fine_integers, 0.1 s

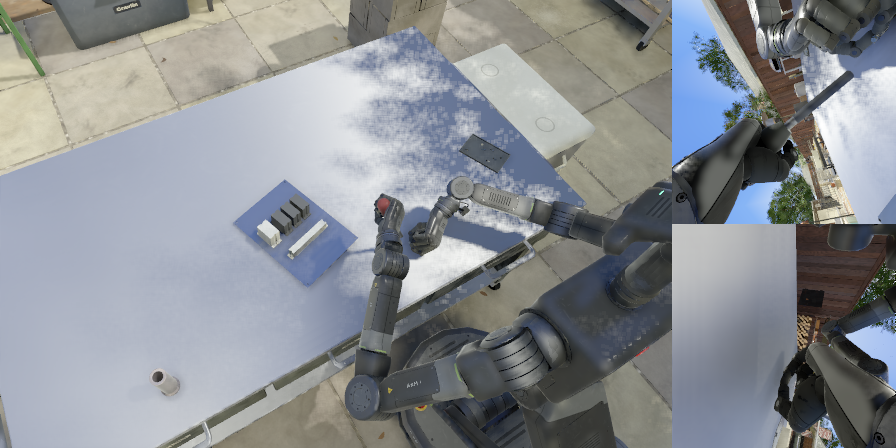R 449 97 11, 33 75 -57, -91 41 0, 0, tips 18 39 106, 20 51 108, 7 45 62, -10 43 56, -22 41 51. L 547 178 173, 95 10 -30, -16 97 -18, 0, tips 35 -62 103, 20 -35 71, 6 -34 71, -9 -30 67, -21 -29 65. Base. Camera 28 654 1244, 41 -28 -87, -50 -86 4
44919,9687,1123,-12293,18948,6409,0,1765,3867,10590,1963,5106,10768,666,4510,6242,-998,4338,5561,-2166,4130,5075,54677,17824,17299,-2729,18591,-546,0,3543,-6218,10344,1973,-3548,7090,595,-3410,7059,-887,-2964,6702,-2096,-2857,6508,0,0,0

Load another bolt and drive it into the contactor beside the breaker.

44861,9578,507,-12298,18961,6409,0,1772,4225,10433,2009,4790,10582,669,4430,6308,-1012,4368,5539,-2089,4045,5139,53686,15919,15261,-2577,18674,-946,0,3399,-6534,10223,2160,-4349,5600,494,-4510,5559,-1066,-3978,5022,-2231,-4063,4630,2,-9,0
